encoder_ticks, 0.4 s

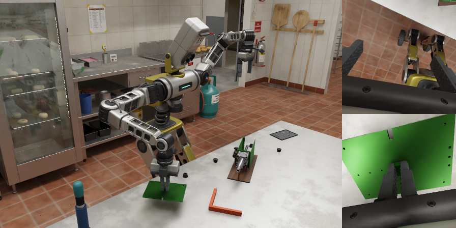R joints 101 85 -116 98 -92 75 74, 371 -476 74, 0 -1 -100, 87 49 -1, 7. L joints -2 130 32 109 138 -99 36, 310 292 410, 0 0 -100, 0 -100 0, 110. Torso joints 366. Base. Camera 1068 -1264 798, -60 72 -35, 77 64 -1
3196,3011,726,3160,1006,2898,2889,7,2028,3522,2417,3286,3613,920,2453,110,366,0,0,2048

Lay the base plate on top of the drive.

3202,2935,749,3271,1001,2922,2638,0,2028,3517,2414,3294,3609,926,2456,110,370,0,0,2048
